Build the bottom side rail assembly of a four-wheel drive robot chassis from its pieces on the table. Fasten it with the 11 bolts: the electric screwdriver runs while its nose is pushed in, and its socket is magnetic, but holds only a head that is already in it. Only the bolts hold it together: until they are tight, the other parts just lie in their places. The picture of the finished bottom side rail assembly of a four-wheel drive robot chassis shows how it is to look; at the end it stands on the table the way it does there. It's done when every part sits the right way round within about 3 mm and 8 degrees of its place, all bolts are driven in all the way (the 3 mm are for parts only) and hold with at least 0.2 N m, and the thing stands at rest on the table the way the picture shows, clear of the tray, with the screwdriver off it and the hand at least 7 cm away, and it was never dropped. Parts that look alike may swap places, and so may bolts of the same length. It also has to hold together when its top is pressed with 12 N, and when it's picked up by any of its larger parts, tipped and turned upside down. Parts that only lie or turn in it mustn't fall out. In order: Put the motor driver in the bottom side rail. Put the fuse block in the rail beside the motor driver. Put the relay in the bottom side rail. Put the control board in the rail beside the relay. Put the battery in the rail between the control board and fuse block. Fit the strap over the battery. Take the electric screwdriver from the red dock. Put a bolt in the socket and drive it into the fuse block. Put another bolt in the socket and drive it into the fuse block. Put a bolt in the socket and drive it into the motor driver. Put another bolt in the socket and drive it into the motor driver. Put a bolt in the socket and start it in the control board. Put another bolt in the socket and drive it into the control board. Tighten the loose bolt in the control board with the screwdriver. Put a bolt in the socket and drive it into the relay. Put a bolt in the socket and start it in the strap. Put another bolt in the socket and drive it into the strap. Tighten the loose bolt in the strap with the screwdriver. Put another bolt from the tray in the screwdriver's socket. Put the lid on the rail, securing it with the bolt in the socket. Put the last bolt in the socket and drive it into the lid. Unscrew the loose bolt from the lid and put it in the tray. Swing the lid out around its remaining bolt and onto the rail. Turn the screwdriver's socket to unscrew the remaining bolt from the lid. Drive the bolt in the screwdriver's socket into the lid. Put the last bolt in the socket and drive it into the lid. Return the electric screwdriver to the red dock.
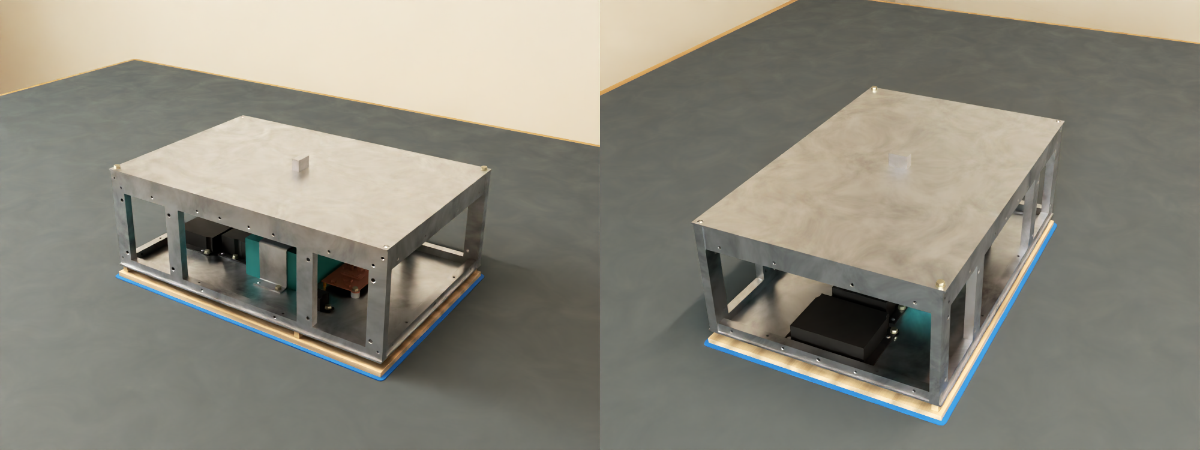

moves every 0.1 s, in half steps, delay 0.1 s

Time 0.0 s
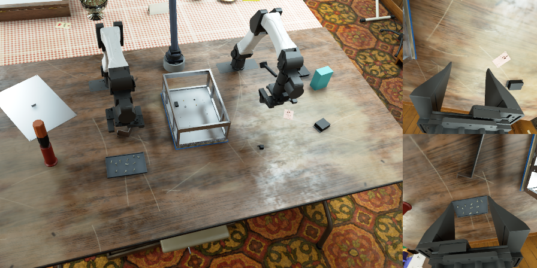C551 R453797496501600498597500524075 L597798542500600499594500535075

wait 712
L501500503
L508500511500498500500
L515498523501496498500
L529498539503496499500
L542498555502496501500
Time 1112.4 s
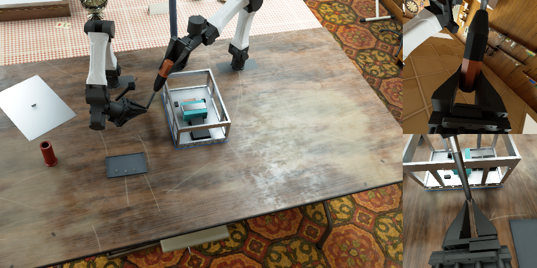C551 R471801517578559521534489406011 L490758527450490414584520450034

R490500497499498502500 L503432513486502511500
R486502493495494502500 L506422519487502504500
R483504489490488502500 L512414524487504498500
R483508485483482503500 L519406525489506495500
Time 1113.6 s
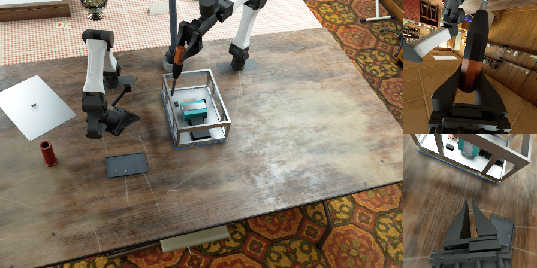C551 R464805510566572524563465431011 L503747532443518420582503443034

R488518476473468504500 L493556483499496497500
R488518476475466505500 L492558480496496500500
R488518474476466503500 L496546478492496503500
R488518474476466503500 L495528479488498505500
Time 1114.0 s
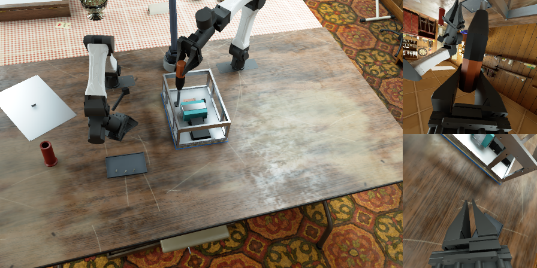C551 R462809505558578524577457453011 L504764531447530421583500444034

R487518473475466505500 L496510480
R485518472477466506500 L496492480
R483518471478466504505 L496478482
R484516470478464504500
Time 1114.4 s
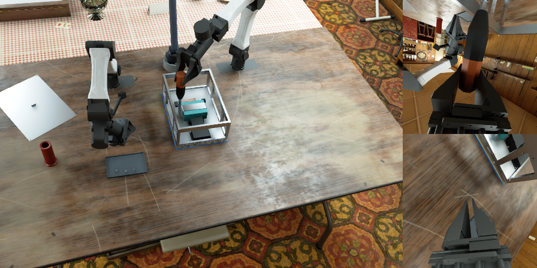C551 R460812499550584522586455478011 L505774529448531420584499445034

R485516468478464504500
R486516466479464505500
R486516466479464505500
R486516466479464505500
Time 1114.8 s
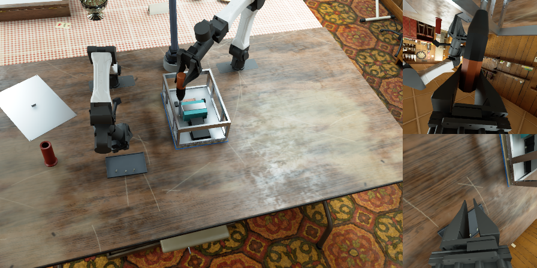C551 R457815493542589520590457505016 L505774529448531420584499445034

R487516464480464508500
R488516465480464508500
R488514465481464506504
R488512465483462507500
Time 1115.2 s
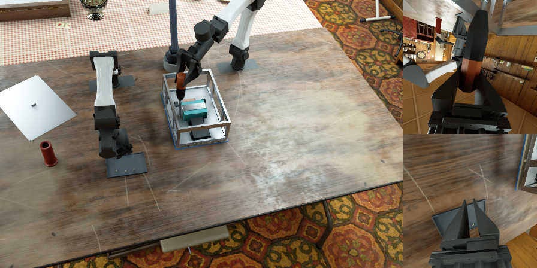C551 R455818487533593516588464531016 L505774529448531420584499445034

R489510463483462507500
R489508463483462507500
R489508463483462507500
R489508463484462510500
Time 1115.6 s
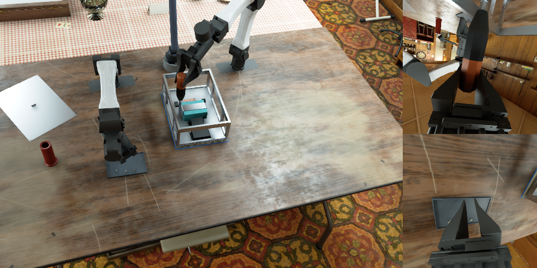C551 R453819480525596512579473556020 L505774529448531420584499445034

R489508463486462511503
R489506463487462509500
R490504462487462509497
R490502462487462512500
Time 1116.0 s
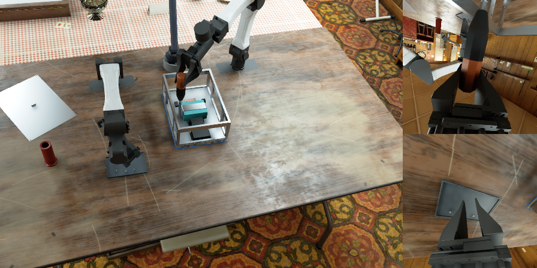C551 R452821473516598507564484575023 L505774529448531420584499445034

R490502462489462512500
R494504463489460512500
R495504466490462511500
R497504470493466510500
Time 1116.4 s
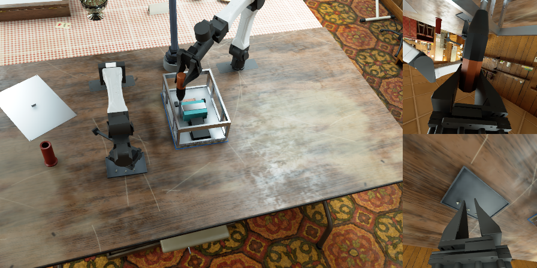C551 R450821466507600502544495590020 L505774529448531420584499445034

R497504474495470509503
R497502479496478507500
R498502486497486505497
hold
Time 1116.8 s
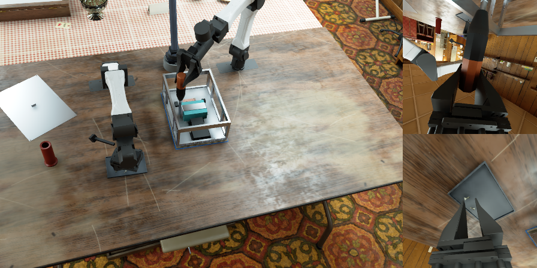C551 R450822461501600499525501597023 L505774529448531420584499445034

R499502497
hold
hold
hold
R498500499499498502503
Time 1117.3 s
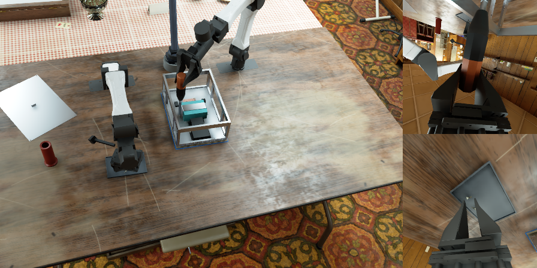C551 R450822460500600498523502597020 L505774529448531420584499445034

hold
R500500500500500500497
R500500500
hold
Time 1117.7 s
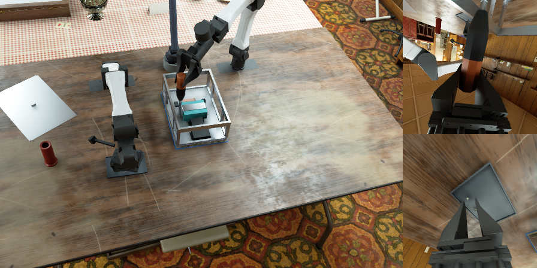C551 R450822460499600498523502597021 L505774529448531420584499445034

hold
hold
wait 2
R501500498500500500503
hold
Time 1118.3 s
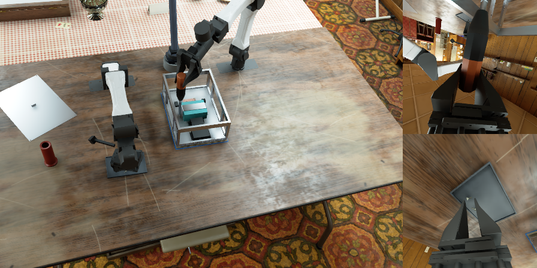C551 R450822460499600498523502597020 L505774529448531420584499445034

R500500500500500500497
hold
hold
hold
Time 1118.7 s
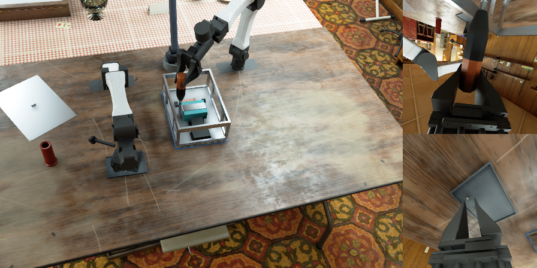C551 R450822460499600498523502597020 L505774529448531420584499445034

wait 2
R500500500500500500503
hold
R501498498498500499497
hold
R502500501
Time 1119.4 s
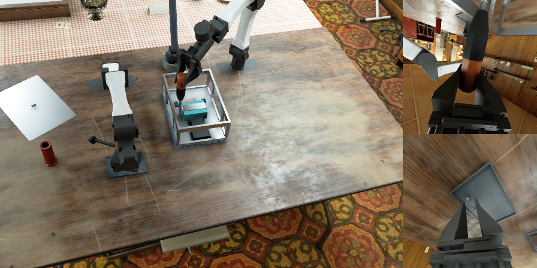C551 R450822460499600498523502597023 L505774529448531420584499445034

hold
hold
hold
hold
R501498498500500500500
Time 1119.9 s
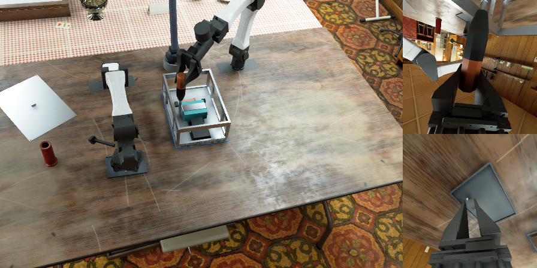C551 R450822460499600498523502597018 L505774529448531420584499445034

hold
hold
hold
hold
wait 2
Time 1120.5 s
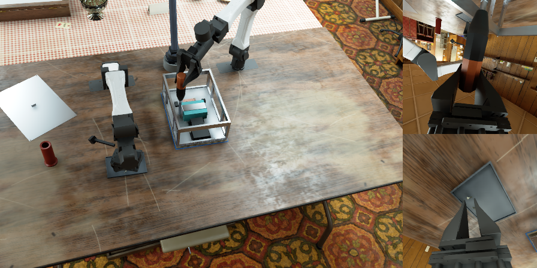C551 R450822460499600497523503597018 L505774529448531420584499445034

hold
hold
hold
hold
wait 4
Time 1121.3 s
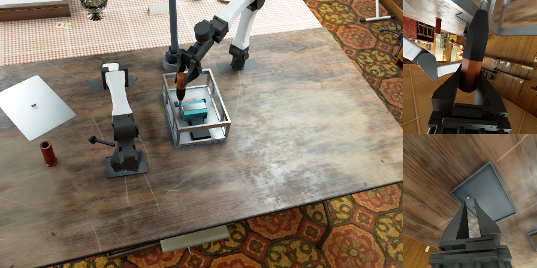C551 R450822460499600497523503597018 L505774529448531420584499445034

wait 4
R499502502500498500500 L490464488
R495506502500496500500 L490468488
R493512501500494500500 L493470487
R496514500 L492472489
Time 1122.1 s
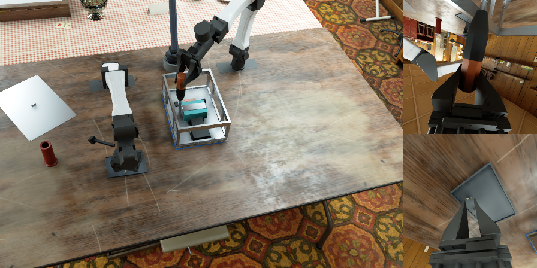C551 R450823460499600498521502598018 L505775529448531420584499445034

R496514498 L492472489
R498510499 L495470488
L496466489
L498462490
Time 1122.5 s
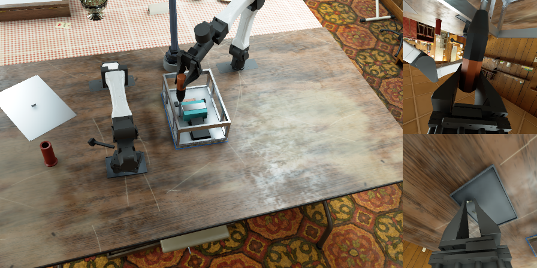C551 R449825460499600497520503598018 L505776529448531420584499445034

L497460492
L496462491
hold
hold
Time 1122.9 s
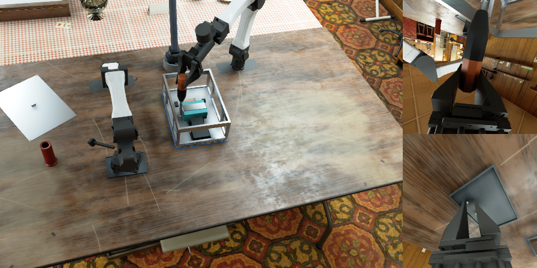C551 R449825460499600498520502598018 L506776529448531420584499445034

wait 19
L494464490
hold
L494464490
hold
hold
hold
hold
hold
hold
hold
hold
hold
hold
hold
hold
hold
hold
hold
hold
hold
L490462488
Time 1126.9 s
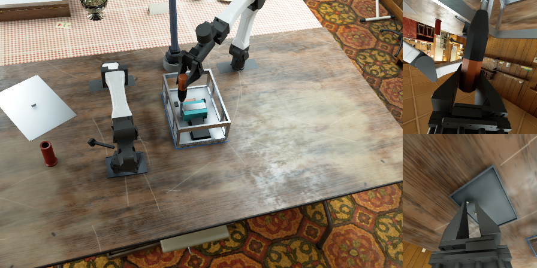C551 R449825460499600498520502598018 L507776529448531420584499445034

hold
L490464488
hold
L490466488
L490468488
L493470487
L492470489
L491470491
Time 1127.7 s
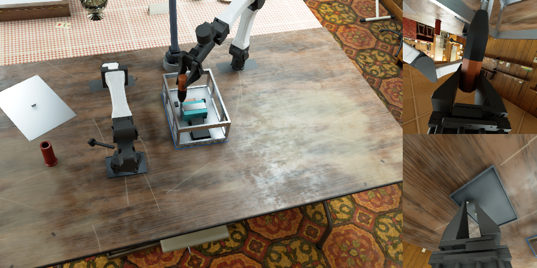C551 R449825460499600498520502598018 L507777529448531420584499445034

L492470489
hold
hold
hold
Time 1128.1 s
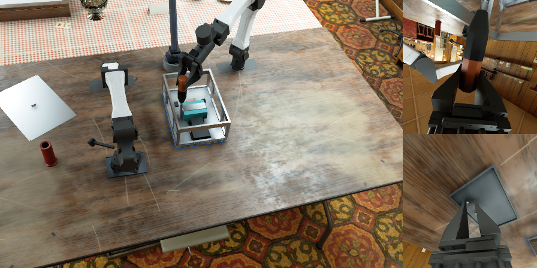C551 R449825460499600498520502598018 L507778529448531420584499445034

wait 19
R501498498 L492472489490500506500
R502498496500500500497 L493482492493500505500
R502500496500500500508 L500502500500502500500
R501502498500500500497 L508528511510502494500
L517560524522502484500
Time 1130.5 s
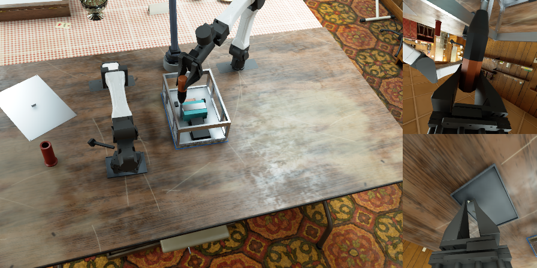C551 R449825460500600497520503598016 L507778529448531420584499445034

R500500500500500500497 L528592539531500478500
L532608548539500472500
L535614551542500470500
L537612550542500470500
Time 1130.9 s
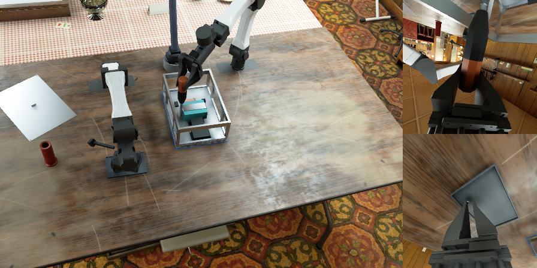C551 R449825460500600497520503598011 L507779529448531421584500445034

L537610550
hold
L536606549541500472500
L528580539531500478500
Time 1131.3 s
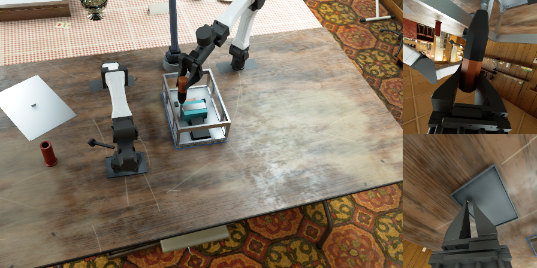C551 R449825460500600497520503598011 L507779529448531420584500445034

L517550524519500485500
L511524510509500491500
L504504500502500496500
L498488495496500500500
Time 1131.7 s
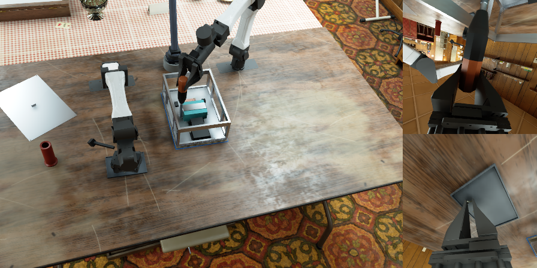C551 R449825460500600497520503598011 L507779529448531420584500445034

L496480491492500503500
L496478489
hold
L495480493491500504500
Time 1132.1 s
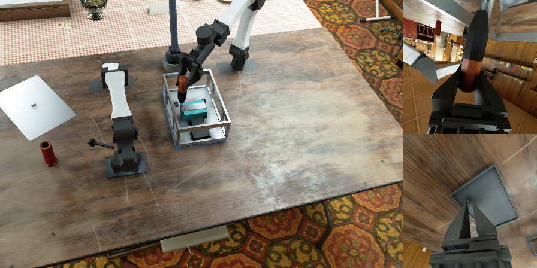C551 R449825460500600497520503598011 L507778529448531421584500445034

hold
hold
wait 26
R500496500
R501492503500506500500
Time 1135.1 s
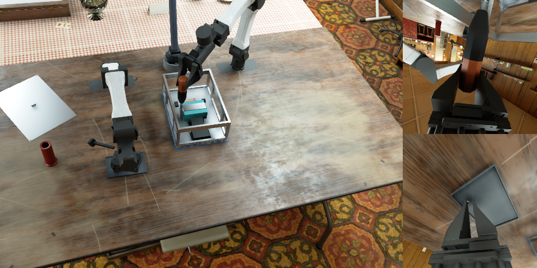C551 R449825460500600497520503598011 L507778529448531420584500445034

R501488503500512500500
R500490504500522500500
R501492507498528499500
R499496511498536499500
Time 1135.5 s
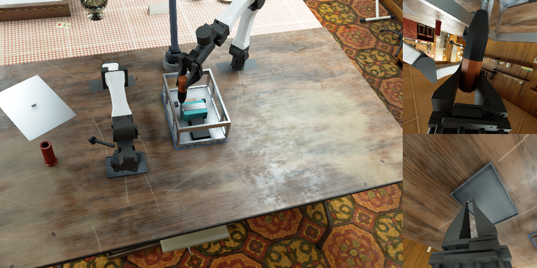C551 R449823460499600497527503596011 L507778529448531420584500445034

R497498510500540500500
R497498510500542500500
R499500511500542500500
R499500511499544502500
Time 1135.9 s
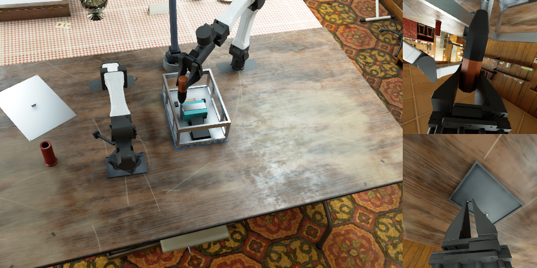C551 R449822462499600497550503587011 L507778529448531420584500445034

R499500511499544502500
R501500512500544500500
R502502510500542500500
R500504509500540500500
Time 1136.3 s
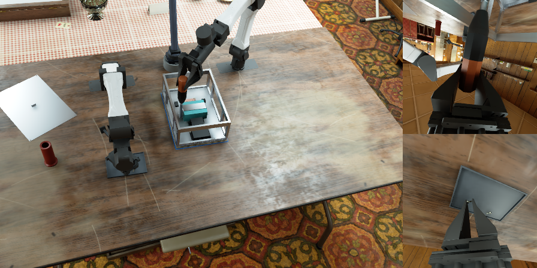C551 R449822464498600498572503569011 L507778529448531420584500445034

R501506507500536500500
R499508506500530500500
R500508504500520500500
R500508504500512500500
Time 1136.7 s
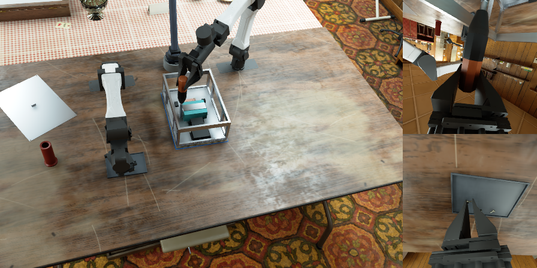C551 R448823466498600499586502550011 L507778529448531420584500445034

R499508502
hold
hold
hold
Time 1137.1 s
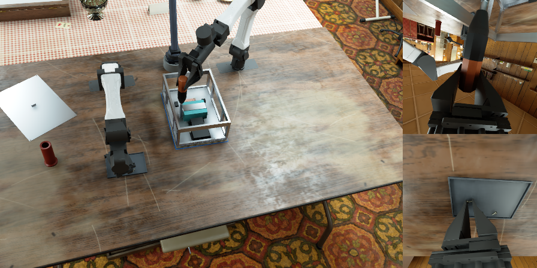C551 R448825466498600500589502546011 L507778529448531420584500445034

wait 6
R501500498498502499507
hold
hold
R500498500500500500500
R500498500
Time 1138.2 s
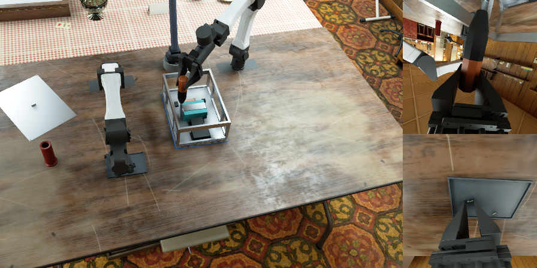C551 R448825466498600499589502546018 L507778529448531420584500445034

hold
R500496500
R502492501
R502490501
R500486500500500500500
R498484499
